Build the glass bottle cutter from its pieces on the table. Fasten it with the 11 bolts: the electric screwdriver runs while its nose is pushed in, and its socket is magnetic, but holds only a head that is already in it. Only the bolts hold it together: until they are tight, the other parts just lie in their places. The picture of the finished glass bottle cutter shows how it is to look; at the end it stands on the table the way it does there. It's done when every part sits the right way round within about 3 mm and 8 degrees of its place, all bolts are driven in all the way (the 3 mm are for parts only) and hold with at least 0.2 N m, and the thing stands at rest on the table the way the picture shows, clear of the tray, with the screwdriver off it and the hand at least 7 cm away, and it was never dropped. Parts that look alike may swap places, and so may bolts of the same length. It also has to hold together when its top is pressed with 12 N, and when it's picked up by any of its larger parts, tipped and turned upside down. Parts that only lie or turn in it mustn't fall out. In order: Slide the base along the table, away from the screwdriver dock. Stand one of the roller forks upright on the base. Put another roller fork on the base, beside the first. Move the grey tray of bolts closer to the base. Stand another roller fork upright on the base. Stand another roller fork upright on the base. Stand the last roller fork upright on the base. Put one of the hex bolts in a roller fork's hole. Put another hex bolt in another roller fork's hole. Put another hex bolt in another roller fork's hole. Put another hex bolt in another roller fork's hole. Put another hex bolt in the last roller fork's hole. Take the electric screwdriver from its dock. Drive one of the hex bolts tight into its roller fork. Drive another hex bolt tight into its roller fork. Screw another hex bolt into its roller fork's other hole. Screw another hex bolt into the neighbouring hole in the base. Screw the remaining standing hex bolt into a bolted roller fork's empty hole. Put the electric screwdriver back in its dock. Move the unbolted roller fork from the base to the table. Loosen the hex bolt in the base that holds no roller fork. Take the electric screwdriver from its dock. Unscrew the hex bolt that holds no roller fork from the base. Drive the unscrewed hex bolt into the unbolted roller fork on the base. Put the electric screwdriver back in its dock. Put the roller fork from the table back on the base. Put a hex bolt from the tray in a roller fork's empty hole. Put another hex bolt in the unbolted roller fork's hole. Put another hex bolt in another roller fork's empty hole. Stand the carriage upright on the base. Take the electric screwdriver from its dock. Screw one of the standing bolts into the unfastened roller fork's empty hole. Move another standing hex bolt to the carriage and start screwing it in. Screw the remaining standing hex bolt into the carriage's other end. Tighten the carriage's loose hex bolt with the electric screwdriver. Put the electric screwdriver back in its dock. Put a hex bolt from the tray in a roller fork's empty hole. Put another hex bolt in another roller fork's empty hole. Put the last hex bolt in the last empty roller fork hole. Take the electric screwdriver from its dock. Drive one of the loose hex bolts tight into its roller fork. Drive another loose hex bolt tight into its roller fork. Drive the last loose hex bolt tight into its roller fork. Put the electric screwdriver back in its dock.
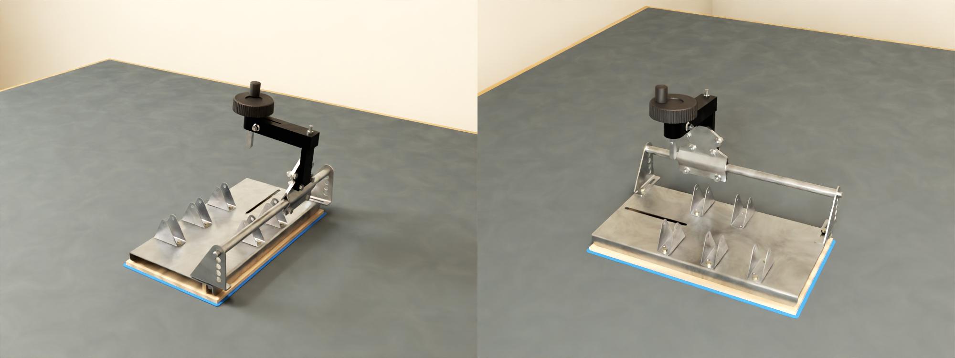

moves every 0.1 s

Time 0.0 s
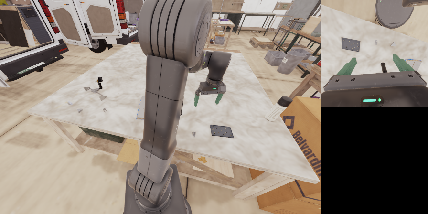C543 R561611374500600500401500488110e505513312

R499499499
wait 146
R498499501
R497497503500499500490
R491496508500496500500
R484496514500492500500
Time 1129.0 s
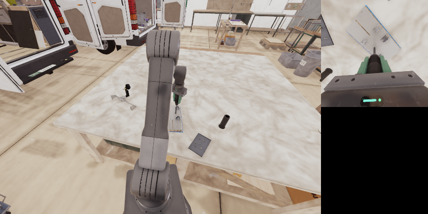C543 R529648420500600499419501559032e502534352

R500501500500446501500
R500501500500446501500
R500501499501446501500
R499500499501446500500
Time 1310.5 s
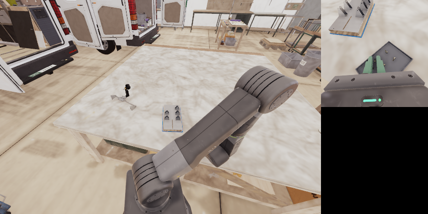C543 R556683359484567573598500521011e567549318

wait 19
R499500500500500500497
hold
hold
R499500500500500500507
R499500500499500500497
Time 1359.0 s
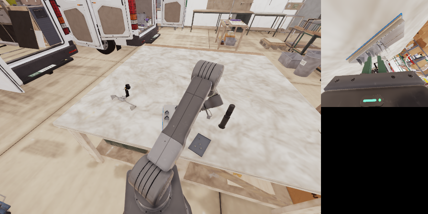C543 R544668413422560518453463420016e545561360

R505490487484519504500
R505491487484519505500
R505491488484520506500
R506492488484520506500
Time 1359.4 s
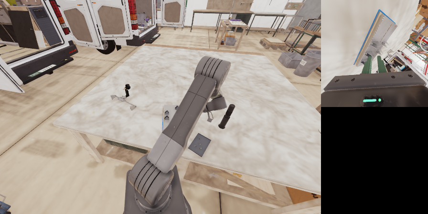C543 R547663407424560527436440452016e546555354

R506492487484519506500
R505494486485519506500
R505496486485519506500
R505498486485519507500
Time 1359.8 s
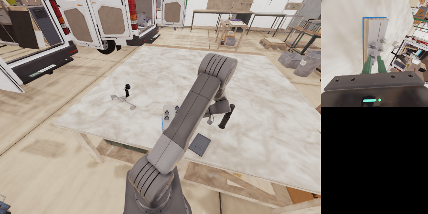C543 R549662402428560535433427487016e547551348

R505500486485519507500
R505501485486519508500
R505501485486518508500
R506500485486518508500
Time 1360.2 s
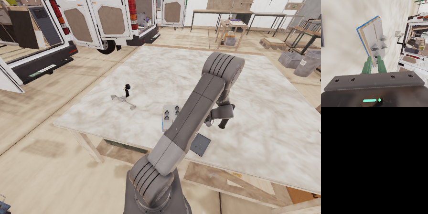C543 R552662396431560541442421517016e549548344

R506499486486519508500
R505499486486519509500
R505500486486519509500
R505500485486519509500
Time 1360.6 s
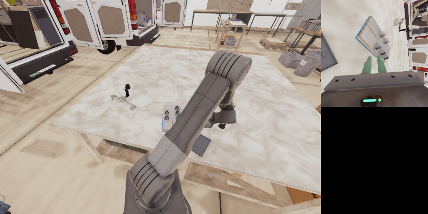C543 R554662391436560548461421548016e550545339

R505500485487519509500
R505501486487518509500
R506503487487519510500
R505504487487519510500
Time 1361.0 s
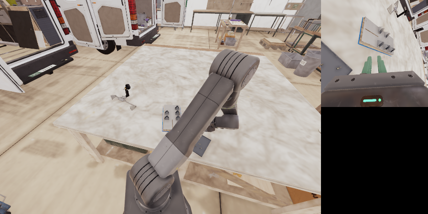C543 R557663384442561554493431572016e552543334

R505506488487519510500
R504508489488519511500
R505508489488520511500
R505508488488520511500
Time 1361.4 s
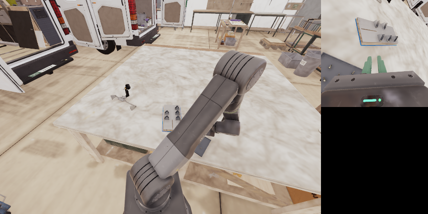C543 R559667379448563558526447581016e554543331

R504508488488519511500
R504509488488519512500
R504509488489520512500
R505510488489520512500
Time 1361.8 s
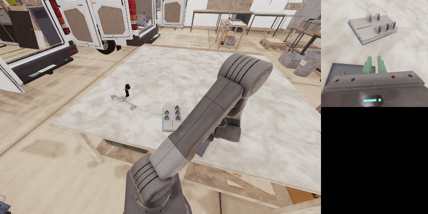C543 R561670375454564561553465577016e556544328

R505510487489520512500
R504510488489520512500
R504510489490519511500
R504511490492517511500
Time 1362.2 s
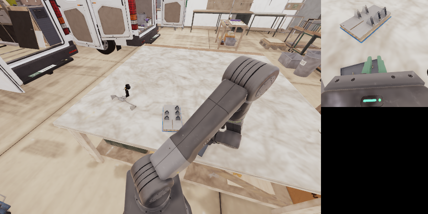C543 R564675370461566564580490559016e559545326

R503511492494513509500
R502511494495509506500
R500509497
R499506499499502500500
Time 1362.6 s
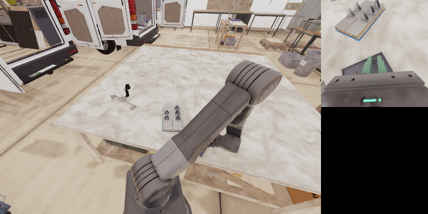C543 R564680368463567564587500550016e563548325

hold
R499500500500500500500
hold
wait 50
R499500499500500500497
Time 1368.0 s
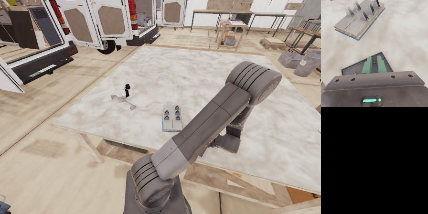C543 R564680368463567564587500550016e563549326

R498501499
R498503499
R498505499
R499507498
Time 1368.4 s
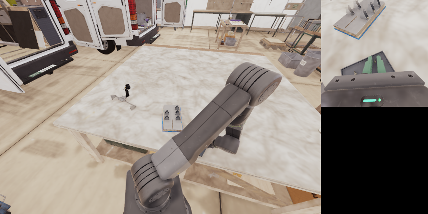C543 R564682367463567564587500550013e564550326

R499506499
R499504499
R499502500500500500503
hold
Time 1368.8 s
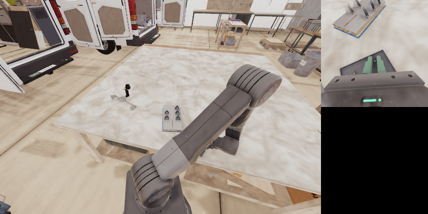C543 R564683367463567565587500550013e565551326

hold
hold
R499501500500500499497
hold
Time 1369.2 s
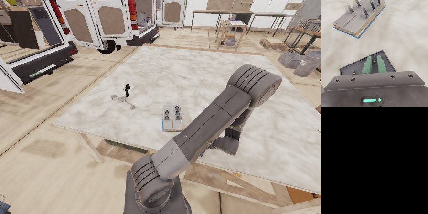C543 R564683367463567565587499550016e565551326

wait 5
R499501500500500500503
R499501500500500500503
R500501499499500500503
R500501499499500500503
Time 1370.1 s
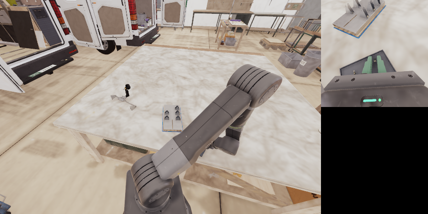C543 R564683367463567565587500550014e565551326

R499501500500500499497
hold
hold
hold
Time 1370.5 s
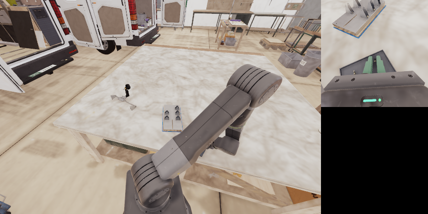C543 R564683367464567565587499550011e565551326

hold
hold
R499500500
R500500500
hold
hold
R500501500
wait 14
R499501500500500500497
R499501500500500500507
hold
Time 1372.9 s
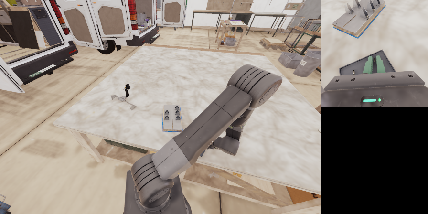C543 R564683367463567565587499550011e566552326

hold
hold
R499501500499500500497
hold
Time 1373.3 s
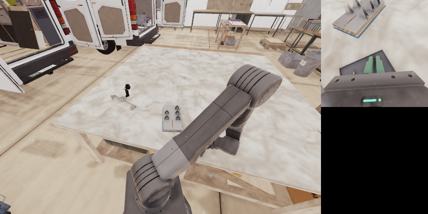C543 R564683367463567565587500550008e565552326

hold
R499501499500500499507
hold
hold
hold
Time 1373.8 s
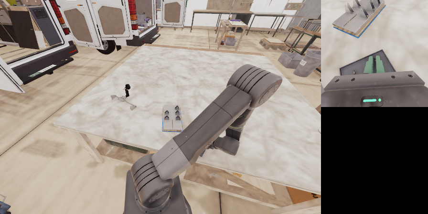C543 R564683367464567565587499550007e565551326

R499501500500500500507
R499501500500500500507
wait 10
R499500500
R499497500
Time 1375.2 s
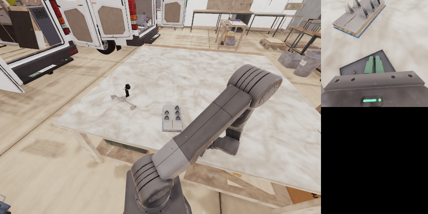C543 R564683367463567565587500550006e565551326

R499492501500499499500
R499486502502496498500
R498482504504493496500
R497481508506489492500
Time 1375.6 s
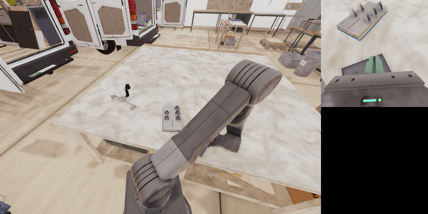C543 R564677368462566564583494556006e562548325

R495481511509485489500
R494481513511481488500
R495482513511480488500
R495483513512480488500
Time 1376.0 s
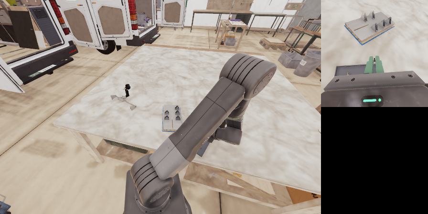C543 R562670373457564563565474571006e557544327

R495483513512480488500
R495483512512480488500
R494483512512480488500
R495484513513480488500
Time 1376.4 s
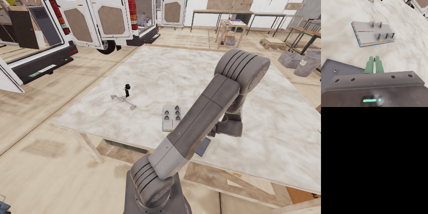C543 R561663378450562560535451580006e553541328

R495483514513481488500
R495483514513481488500
R494483512514480489500
R494485513514480489500
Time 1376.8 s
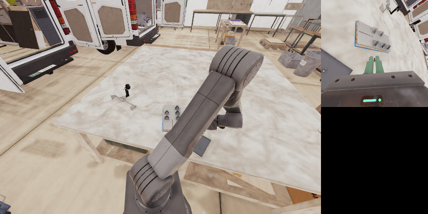C543 R558656385442559556498430572006e550539330

R495488514513481489500
R494491516513481489500
R493495517514481490500
R492497518514482490500
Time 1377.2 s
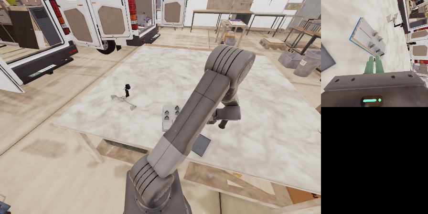C543 R556653392436558550468421552006e547540334

R493498519514482490500
R493498519514481491500
R493500519515481491500
R494500519515482491500
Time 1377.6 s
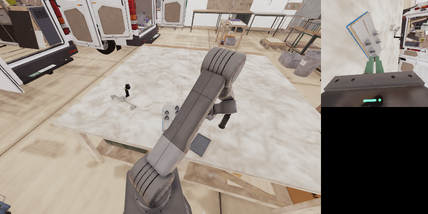C543 R554652401431558544446419522006e546544340

R495500519515482491500
R494500519515481492500
R494499519515481492500
R494499517515482492500
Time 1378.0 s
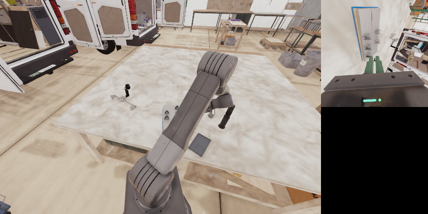C543 R552653409427557537435425488006e546548347

R494500516515482492500
R494503516515481493500
R494506516516481493500
R495509515516481494500
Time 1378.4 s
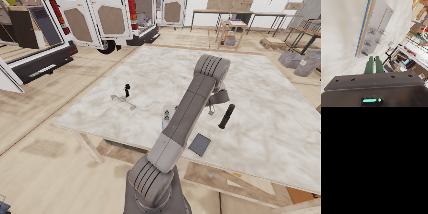C543 R550654415424558530435437458006e545553353

R495510514516481494500
R495512514516481494500
R494512514516481494500
R495512514516481495500
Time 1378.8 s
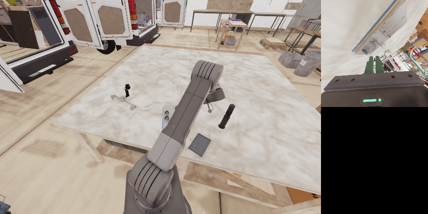C543 R548659422422559521447455428006e544561360

R495512514516481495500
R495512514517481495500
R495511514517480496500
R495511514516481496500
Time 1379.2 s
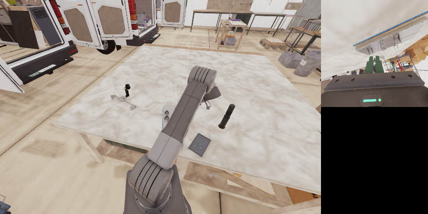C543 R546665429421560511473481405006e543570367

R495511513515482497500
R495511511513484498500
R496511508510488498500
R496509504506493499500
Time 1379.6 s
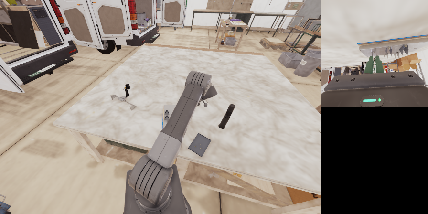C543 R544670434421561504493499400006e542578372

R496506501503497500500
hold
hold
hold
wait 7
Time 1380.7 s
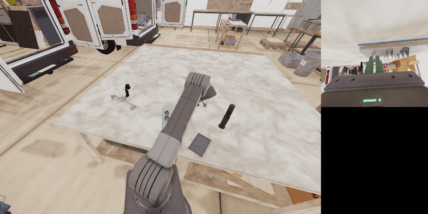C543 R544672434421561504495500400006e542580373

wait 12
R498502499
R496505499
R494509499
R492512499
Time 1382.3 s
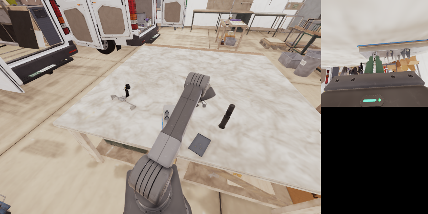C543 R542674434421561504495500400006e542581373

R492512499
R494509498
R496506498
R497503499
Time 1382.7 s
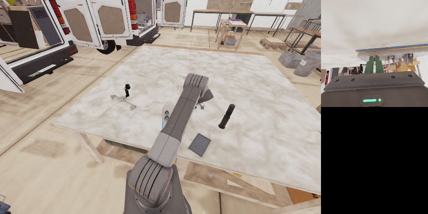C543 R540678434421561504495500400006e541582374

R497502500
R497501501
R498501499
R499500497
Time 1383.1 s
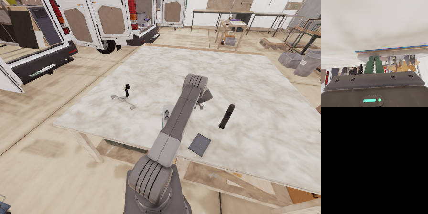C543 R539679434421561504495500400006e541583375

hold
hold
R499500499
R499501500
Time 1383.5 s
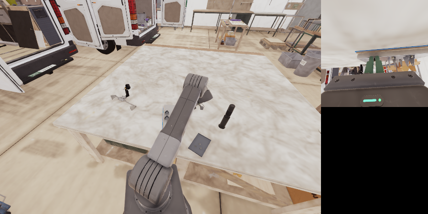C543 R539679434421561504495500400006e541583375

R499501501
R500500500
R500499499
R500499498
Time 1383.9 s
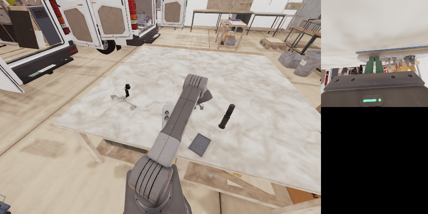C543 R539680434421561504495500400006e541584375

hold
R499499499
hold
hold
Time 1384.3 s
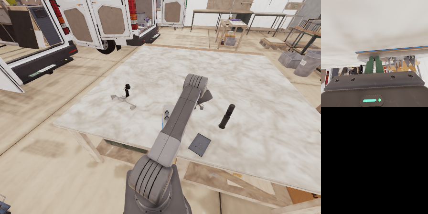C543 R539680434421561504495500400006e541583375

hold
hold
hold
hold
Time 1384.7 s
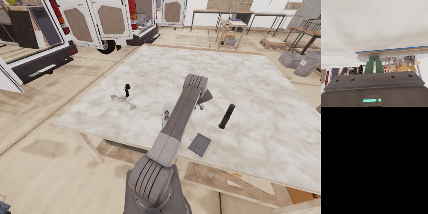C543 R539680434421561504495500400006e541583375

hold
hold
hold
hold
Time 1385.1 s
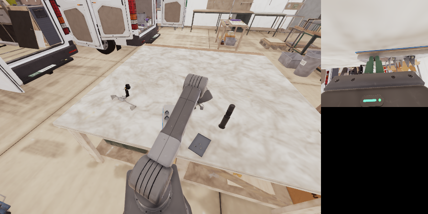C543 R539680434421561504495500400006e541583375

hold
hold
hold
R499499499500500499514
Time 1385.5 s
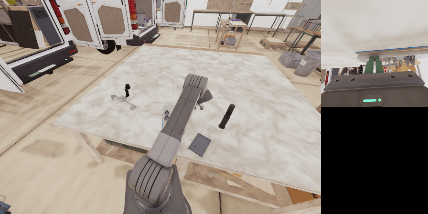C543 R539680434421561504495500400006e541583375

R499499499500500499503
hold
R500498499500500500497
R502495499500500500497
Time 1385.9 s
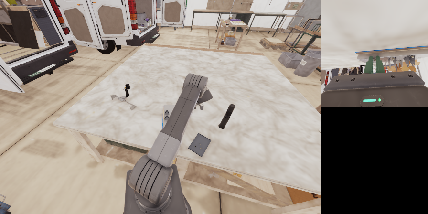C543 R539680434421562504495500400009e541583375

R505491499
R506489499500500500497
R505490499500500500497
R503493499500500500496
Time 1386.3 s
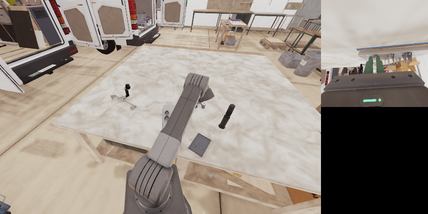C543 R542676434421562504495500400009e541581374

hold
R500498498
hold
hold
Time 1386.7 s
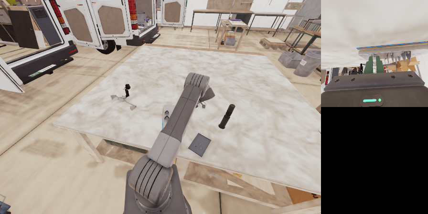C543 R542675434421562504495500400009e541581373

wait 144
R498497500
R496495501499501500522
R491490502495505500500
R486486504492508499500
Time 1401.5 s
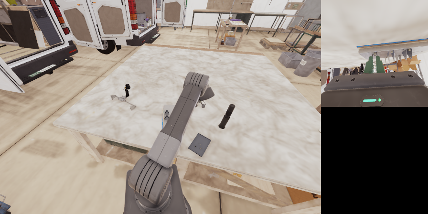C543 R541674434421562504492496400009e540579373

R480484507488512498500
R476485510484516498500
R473485511483518499500
R471485511483518499500
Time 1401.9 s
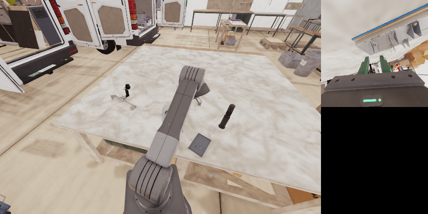C543 R531667439424565508470476408031e533571373

R470484511482519500500
R469484511482519500500
R470484510483520501500
R470485510483520501500
